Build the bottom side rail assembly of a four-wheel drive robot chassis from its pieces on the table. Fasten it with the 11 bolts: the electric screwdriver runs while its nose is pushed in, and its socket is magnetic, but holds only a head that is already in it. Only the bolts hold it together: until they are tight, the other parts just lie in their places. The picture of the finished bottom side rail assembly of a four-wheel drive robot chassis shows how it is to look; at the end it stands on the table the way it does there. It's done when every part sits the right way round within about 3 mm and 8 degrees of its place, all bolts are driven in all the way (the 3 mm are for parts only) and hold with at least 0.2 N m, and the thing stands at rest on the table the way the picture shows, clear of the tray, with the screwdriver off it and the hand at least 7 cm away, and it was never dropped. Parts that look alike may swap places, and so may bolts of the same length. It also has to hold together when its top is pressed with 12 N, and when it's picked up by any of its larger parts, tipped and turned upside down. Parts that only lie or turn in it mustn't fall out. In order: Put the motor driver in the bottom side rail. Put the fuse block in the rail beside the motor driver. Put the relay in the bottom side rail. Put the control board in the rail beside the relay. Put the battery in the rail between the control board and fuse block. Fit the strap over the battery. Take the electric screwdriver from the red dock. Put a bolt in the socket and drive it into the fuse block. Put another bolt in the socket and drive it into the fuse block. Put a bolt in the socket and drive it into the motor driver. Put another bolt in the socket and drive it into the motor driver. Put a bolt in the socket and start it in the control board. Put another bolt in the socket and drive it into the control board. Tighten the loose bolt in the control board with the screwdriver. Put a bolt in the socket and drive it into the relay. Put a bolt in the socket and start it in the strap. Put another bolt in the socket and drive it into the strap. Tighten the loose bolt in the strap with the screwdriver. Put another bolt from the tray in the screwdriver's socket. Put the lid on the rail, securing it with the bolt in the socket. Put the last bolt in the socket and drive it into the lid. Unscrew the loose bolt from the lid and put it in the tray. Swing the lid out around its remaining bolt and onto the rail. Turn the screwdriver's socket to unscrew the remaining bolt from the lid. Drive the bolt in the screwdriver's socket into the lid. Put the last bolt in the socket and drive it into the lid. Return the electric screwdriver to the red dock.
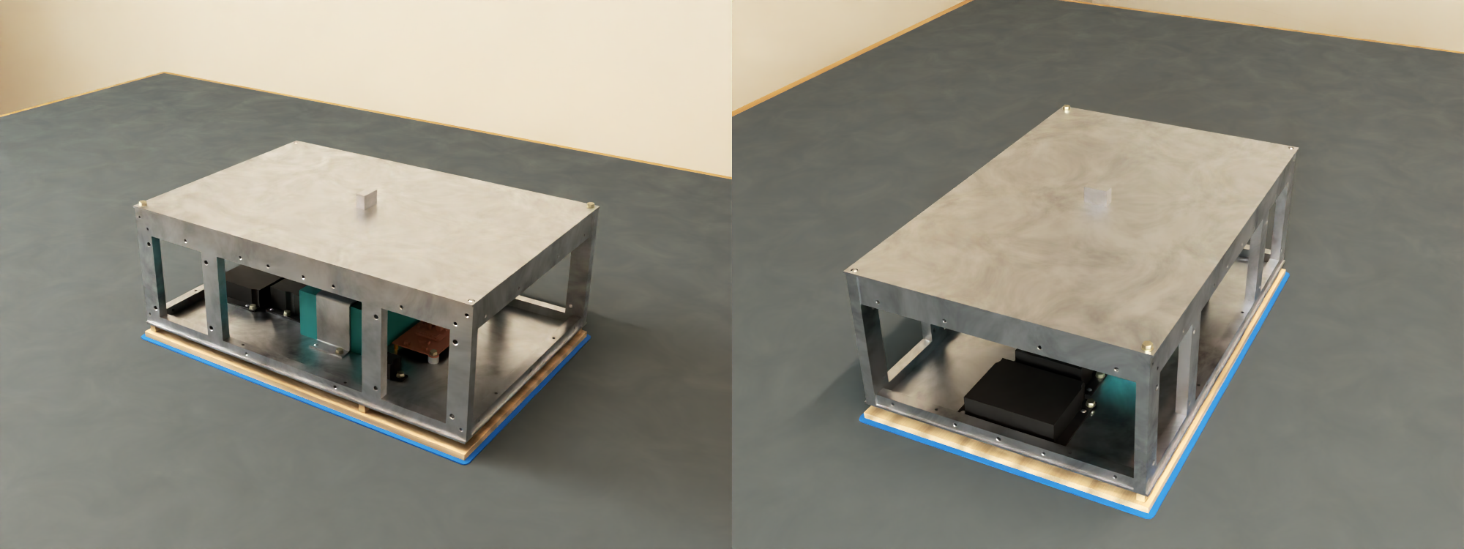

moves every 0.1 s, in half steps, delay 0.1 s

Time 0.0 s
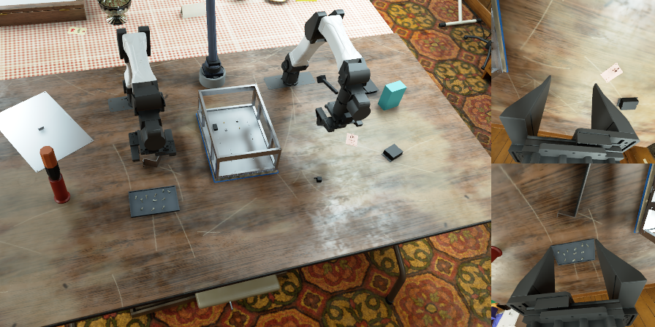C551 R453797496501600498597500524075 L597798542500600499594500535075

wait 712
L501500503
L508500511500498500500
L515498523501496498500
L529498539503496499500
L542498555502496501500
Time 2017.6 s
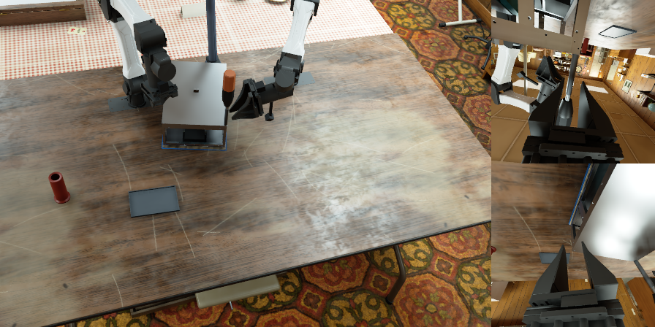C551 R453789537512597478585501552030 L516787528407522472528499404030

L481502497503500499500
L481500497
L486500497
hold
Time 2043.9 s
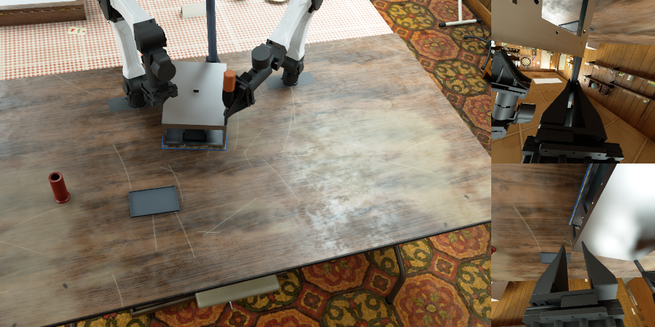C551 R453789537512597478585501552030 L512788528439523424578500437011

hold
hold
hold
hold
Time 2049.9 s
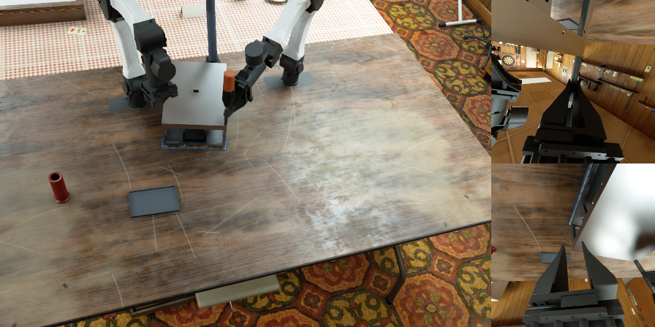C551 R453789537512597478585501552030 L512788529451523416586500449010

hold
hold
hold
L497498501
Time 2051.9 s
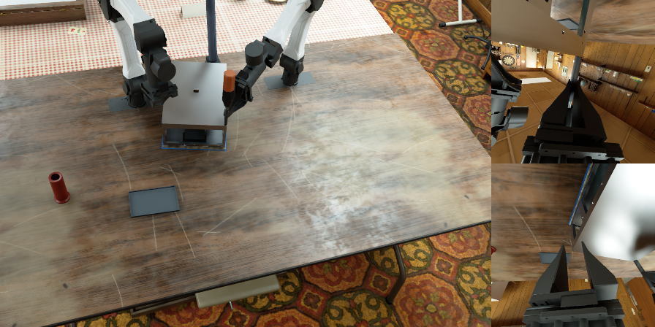C551 R453789537512597478585501552030 L512788529450523416586500449010

hold
hold
hold
hold
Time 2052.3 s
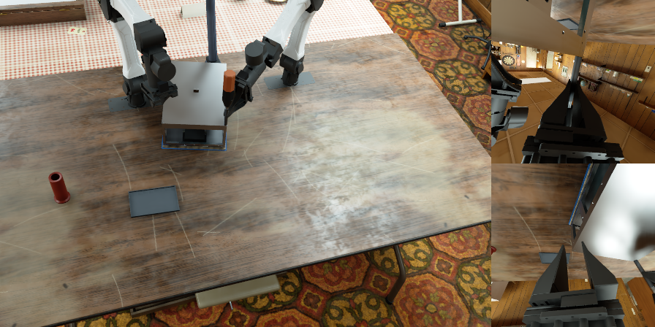C551 R453789537512597478585501552030 L512788529450523416586500449010

hold
hold
hold
hold
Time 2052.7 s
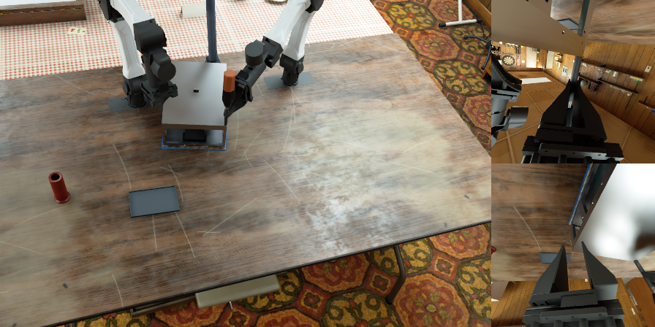C551 R453789537512597478585501552030 L512788529450523416586500449010

hold
hold
hold
hold
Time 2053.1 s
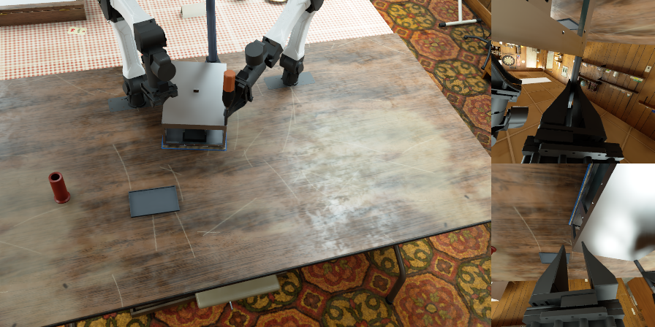C551 R453789537512597478585501552030 L512788529450523416586500449010

hold
hold
hold
hold
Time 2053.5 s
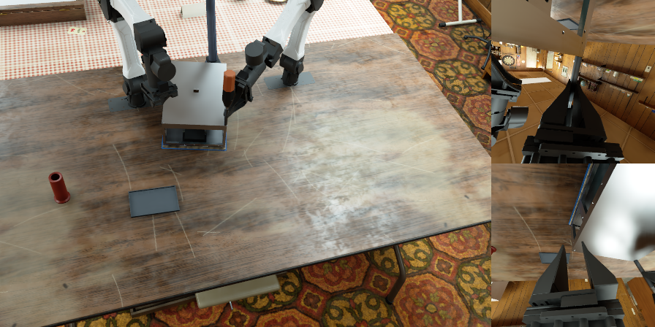C551 R453789537512597478585501552030 L512788529450523416586500449010

hold
hold
hold
hold
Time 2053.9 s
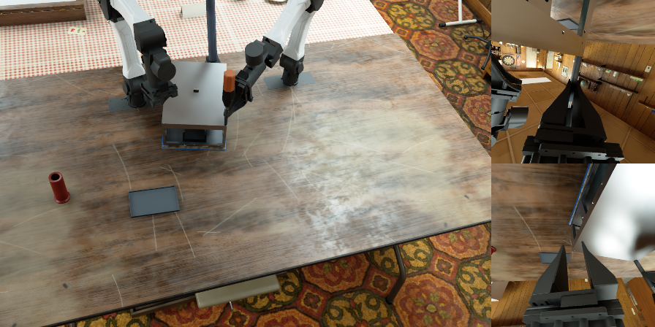C551 R453789537512597478585501552030 L512788529450523416586500449010

hold
hold
hold
L497498501499502502515
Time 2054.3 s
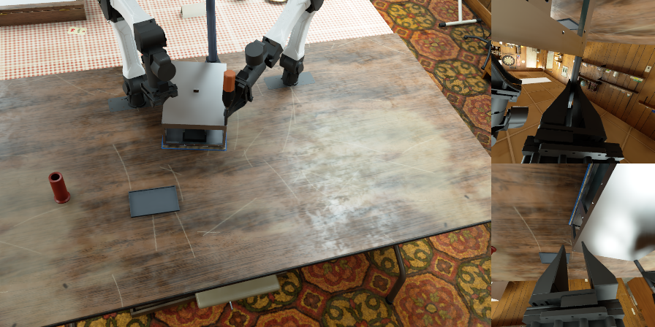C551 R453789537512597478585501552030 L512788529450523416586500449010

hold
hold
hold
hold
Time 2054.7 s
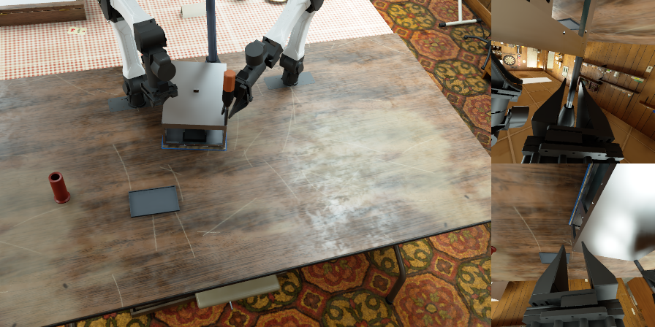C551 R453789537512597478585501552030 L511788529450523417586500448025

hold
hold
hold
hold
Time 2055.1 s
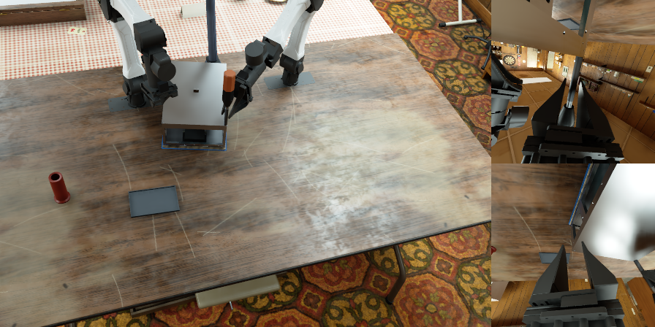C551 R453789537512597478585501552030 L511788529450523417586500448025

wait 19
L497500501499504502500
L496502500498508504500
L496502500498514504500
L498506499496518503500
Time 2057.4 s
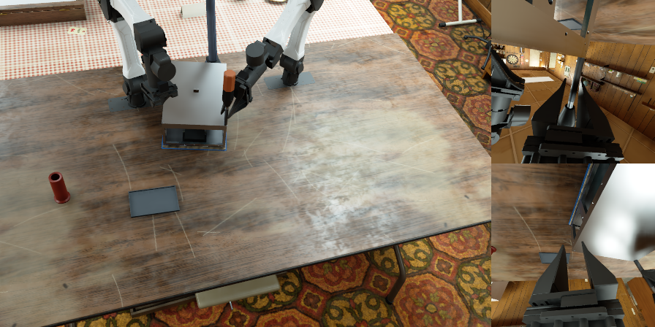C551 R453789537512597478585501552030 L511788529447522418584501446025

L500508500496522503500
L499510502496524503500
L499508502495526502500
L500510500495526502500
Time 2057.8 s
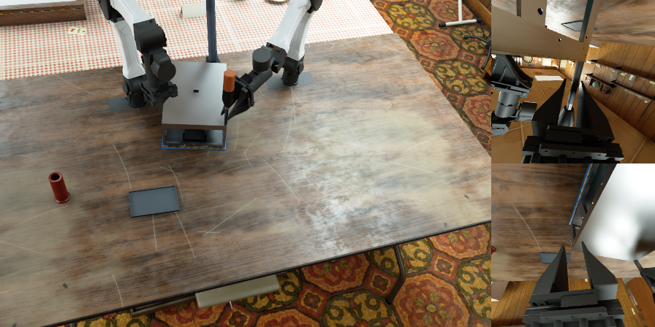C551 R453789537512597478585501552030 L511790529435519426575502434025

L500510500496526503500
L500510500496526503500
L499510502496526503500
L497510501495526502500
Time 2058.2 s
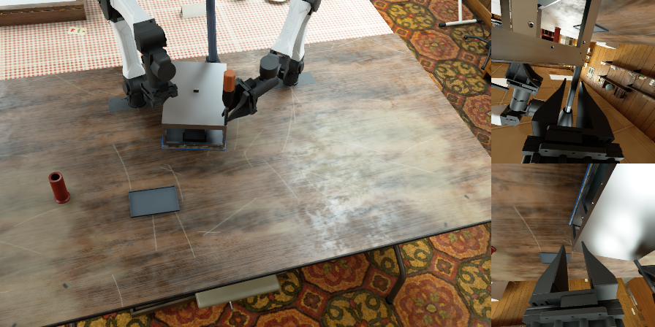C551 R453789537512597478585501552030 L512791528423516438563503422025

L497508501494526504500
L497510501496526504500
L499510502496526503500
L499510502495526502500
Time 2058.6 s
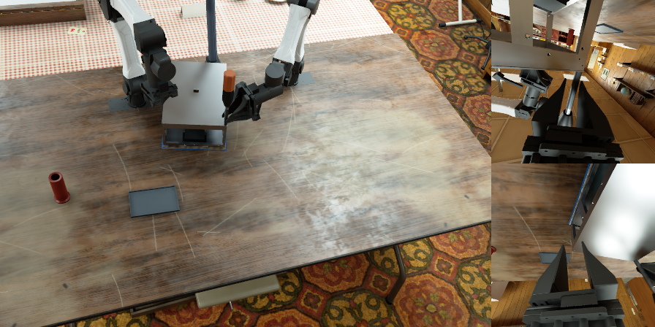C551 R453789537512597478585501552030 L511793528413512452549502413025

L500510500495526502500
L500510500496524503500
L500508500496522503500
L500508500496518503500
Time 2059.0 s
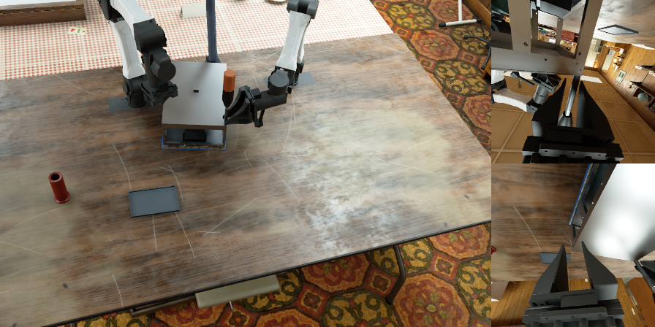C551 R453789537512597478585501552030 L511795528406509466534501406025

L500506500497512501500
L499504502497508501500
hold
hold
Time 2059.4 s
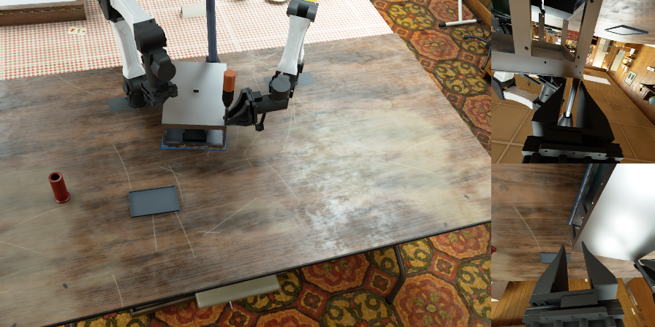C551 R453789537512597478585501552030 L511796528404507473527500404025

L501500498500500500500
hold
hold
hold
hold
hold
L500500500
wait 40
L500500500500500500497
L498502499500500500496
L499504497
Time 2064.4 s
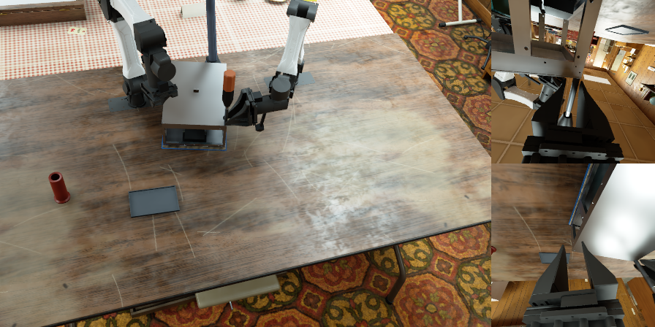C551 R453789537512597478585501552030 L511796528404507473527500404025

L502504496
L502504496
L500504496
L500504496
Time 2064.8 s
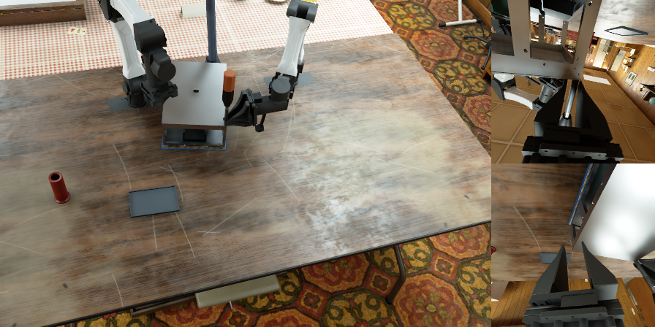C551 R453789537512597478585501552030 L511797528404508473527501404021

hold
hold
hold
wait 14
L500498500498502499479
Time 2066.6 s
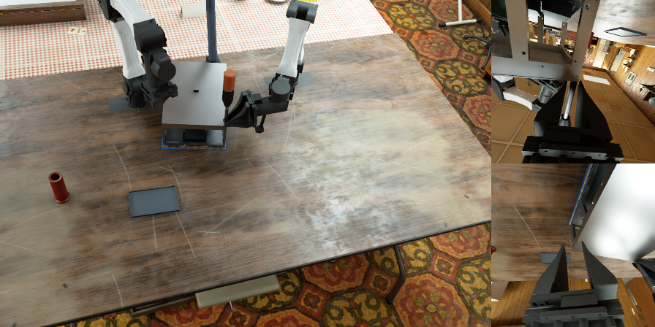C551 R453789537512597478585501552030 L512797527404508473527501404021

hold
hold
L500500500500500500500
hold
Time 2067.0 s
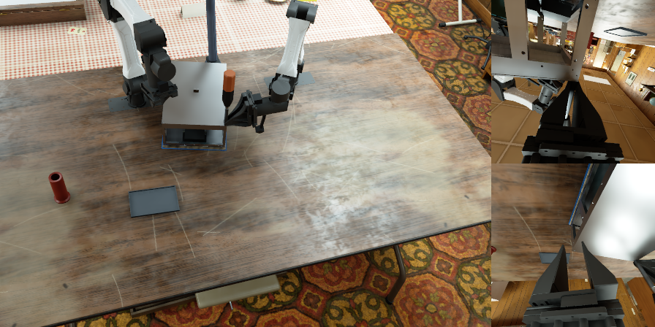C551 R453789537512597478585501552030 L512797527404508473527500404011

hold
hold
hold
hold
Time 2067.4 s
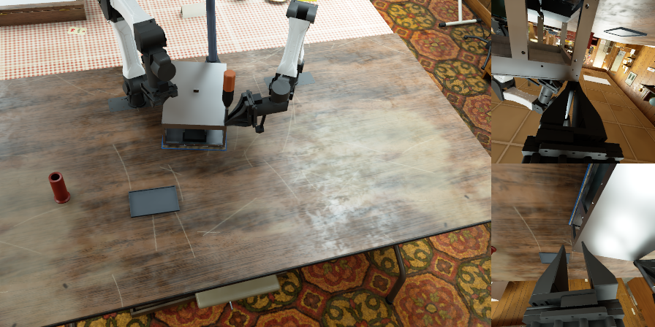C551 R453789537512597478585501552030 L512797527404508473527501404011

hold
hold
hold
L502500501500498500500
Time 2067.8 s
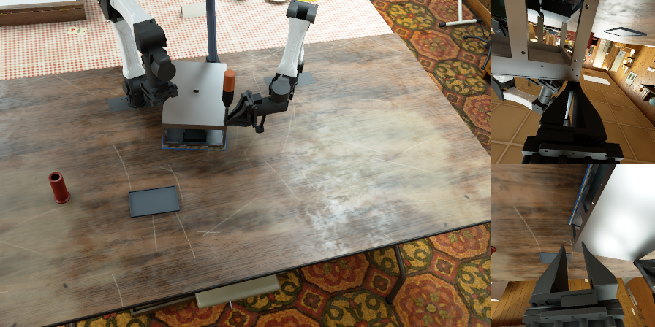C551 R453789537512597478585501552030 L512797527404508473527501404011

L502498501500494500500
L502500501499490502500
L502500501499488502500
L502500501500488500500
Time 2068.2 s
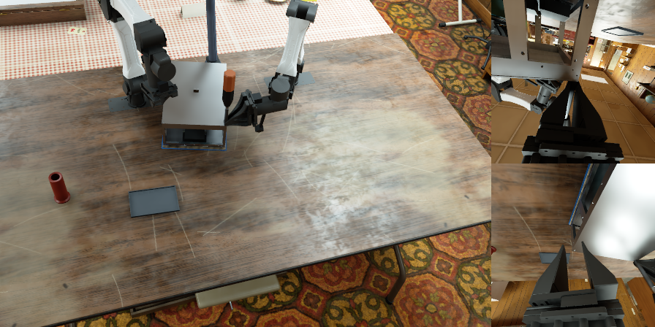C551 R453789537512597478585501552030 L512797527405507469531500405011

hold
hold
hold
hold
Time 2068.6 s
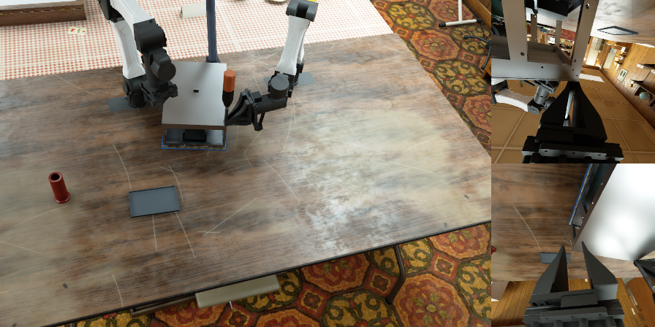C551 R453789537512597478585501552030 L512797527407508465535500406011

hold
hold
hold
hold
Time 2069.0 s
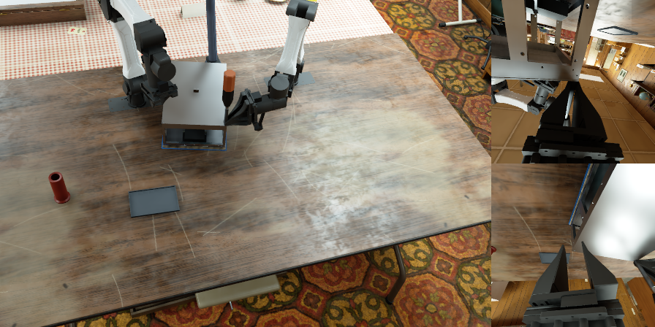C551 R453789537512597478585501552030 L512797527407508465535501406011

hold
L500500500500498500500
L500500500500494500500
L502500501500490500500
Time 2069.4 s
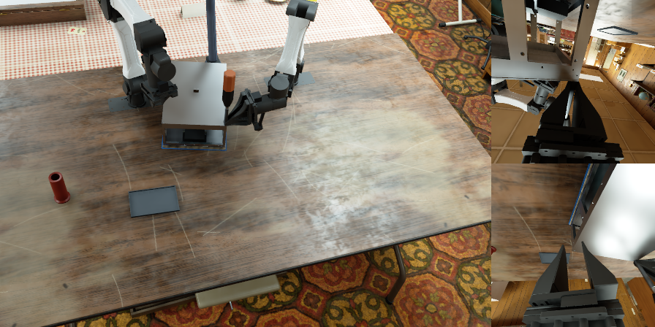C551 R453789537512597478585501552030 L512797527407508464536501407011

L502500501500486500500
L500502500500488500500
L500502500
hold
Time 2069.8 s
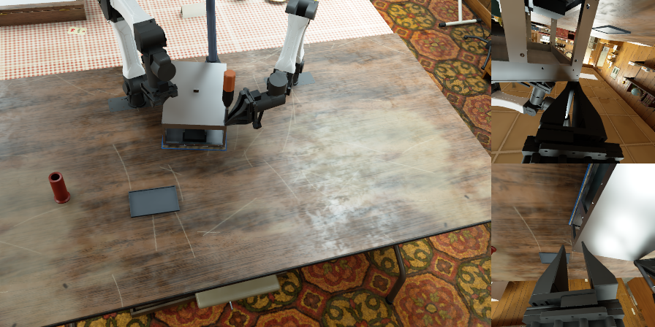C551 R453789537512597478585501552030 L512797527410508458542501409011

hold
hold
hold
hold
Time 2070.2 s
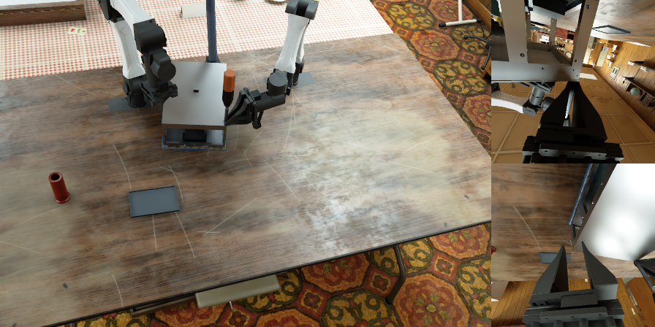C551 R453789537512597478585501552030 L512797527410508458543501410011

hold
hold
hold
L503500499500496500500
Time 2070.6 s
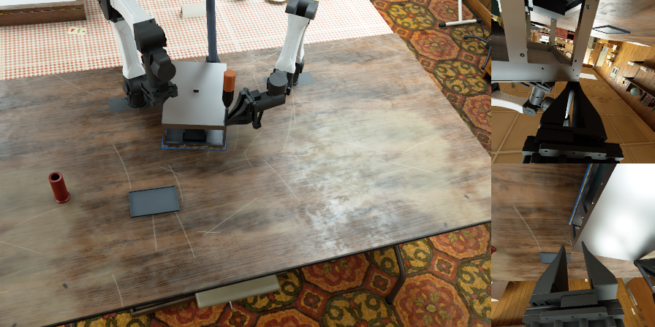C551 R453789537512597478585501552030 L512797527410508457543501410011

L502500501500492500500
L502500501500488500500
L502500501500486500500
L502500501500488500500
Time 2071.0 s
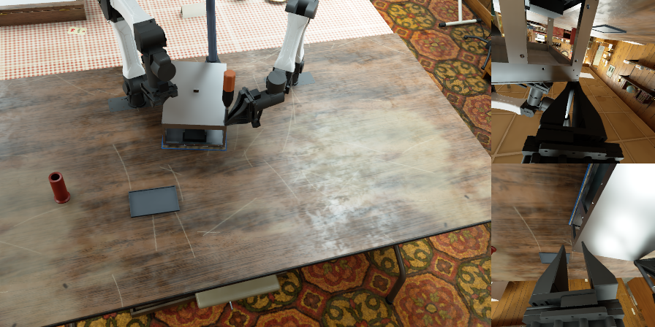C551 R453789537512597478585501552030 L512797528412508453548500412011

L502500501
hold
hold
hold
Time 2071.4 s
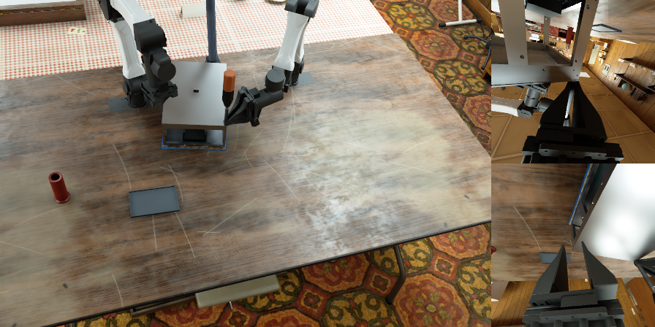C551 R453789537512597478585501552030 L512797528414508449551500414011

hold
hold
hold
hold
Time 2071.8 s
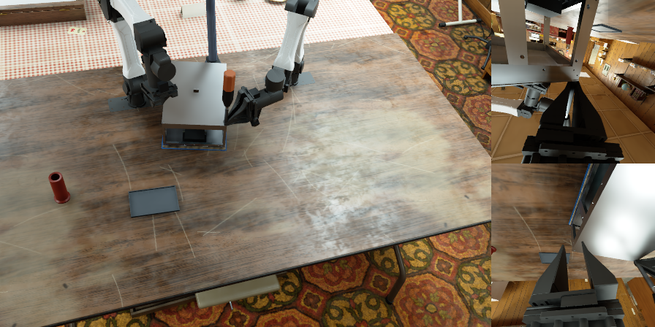C551 R453789537512597478585501552030 L512797528414508449551500414011

hold
L500500500500498500500
L501498503500494500500
L502498501500488500500
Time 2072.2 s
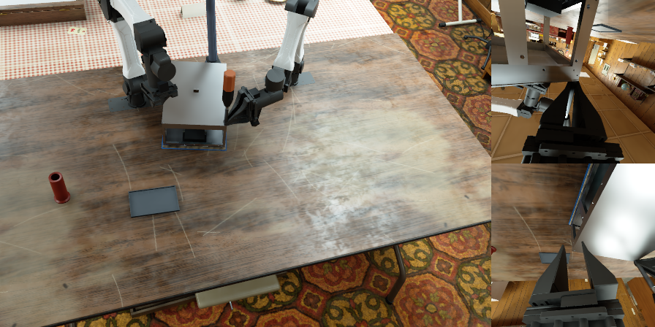C551 R453789537512597478585501552030 L512797528415508448552500414011

L502498501500486500500
L502500501499490502500
hold
hold
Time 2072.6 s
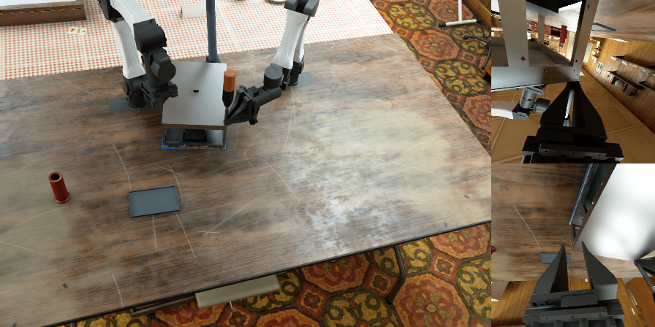C551 R453789537512597478585501552030 L512797528419507442558500419011

L499498502500500500500
hold
hold
hold
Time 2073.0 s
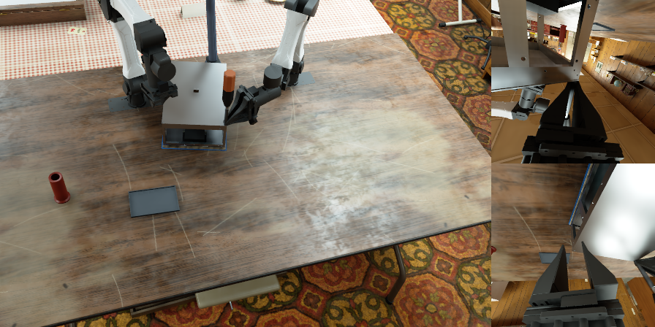C551 R453789537512597478585501552030 L512797528419507442559500419011

hold
hold
hold
L502498501500498500500
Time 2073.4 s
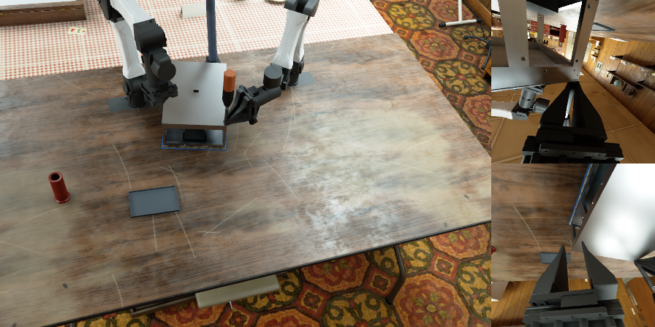C551 R453789537512597478585501552030 L512797528419507442559500419011

L502498501500492500500
L502498501500488500500
L502498501500488500500
L499498502500492500500
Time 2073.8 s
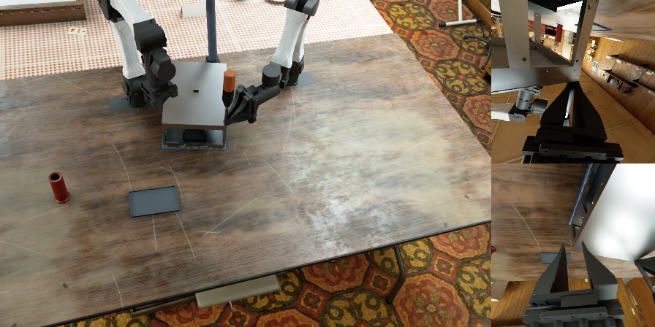C551 R453789537512597478585501552030 L512797528422508437563501422010

hold
L500498500499498502500
hold
hold
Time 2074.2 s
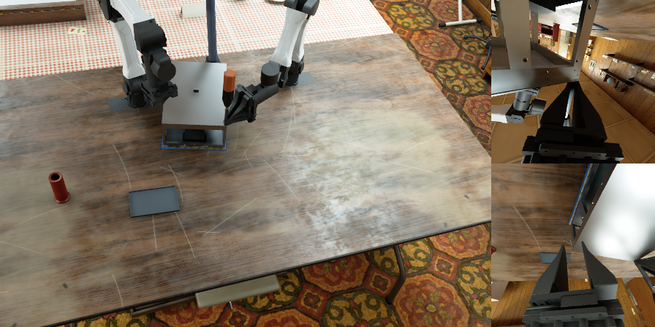C551 R453789537512597478585501552030 L512797528424508435565501424010

hold
hold
hold
hold
